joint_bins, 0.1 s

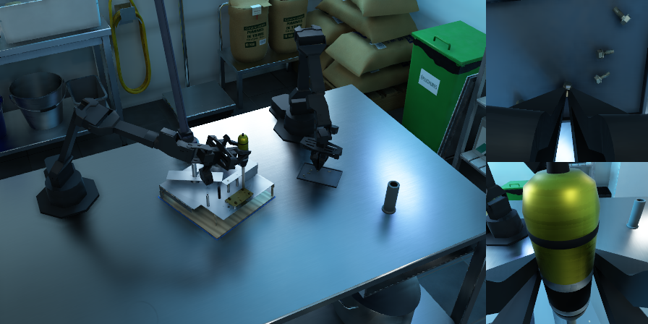R joints 48 27 76 76 46 90, 364 80 232, -9 94 -33, 100 9 0, 34. L joints 16 0 135 0 46 141, 323 398 15, 0 1 -100, -82 -57 0, 2. Camera 1635 -504 1308, -71 32 -63, 42 91 -1

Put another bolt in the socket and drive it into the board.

128 128 128 128 128 128 113 128 128 128 128 128 128 0
